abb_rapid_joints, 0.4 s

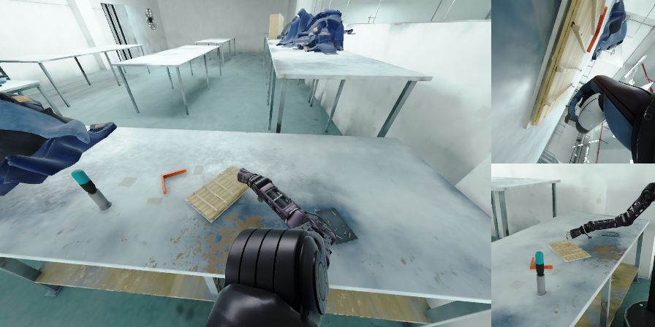R joints -27 36 42 81 33 -17 -64, 284 -676 54, 11 -89 -44, 99 15 -4, 0, tips 15 33 90, 16 43 92, 5 37 60, -8 34 54, -18 33 48. Torso joints 667. Base. Head -70 39. Camera 78 -84 639, 26 -73 -63, -94 -33 0
MoveAbsJ [-26.8,36.1,42.0,80.9,33.2,-16.6,-64.3], vmax, fine, tool0;
g_MoveTo 0.0;
Set_thumb [14.6,32.6,90.4];
Set_index [16.0,43.0,91.9];
Set_middle [5.4,36.8,60.4];
Set_ring [-8.1,34.0,54.0];
Set_little [-17.9,33.4,48.4];
Set_torso [667.1];
Set_base [0.0,0.0,0.0];
Set_head [-70.5,39.1];

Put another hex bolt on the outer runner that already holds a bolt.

MoveAbsJ [-26.2,36.6,39.5,77.1,34.6,-12.7,-64.4], vmax, fine, tool0;
Set_thumb [14.7,33.4,90.1];
Set_index [16.2,42.1,91.4];
Set_middle [5.3,37.0,59.8];
Set_ring [-8.1,34.0,54.1];
Set_little [-17.8,33.3,48.5];
Set_head [-70.4,39.1];
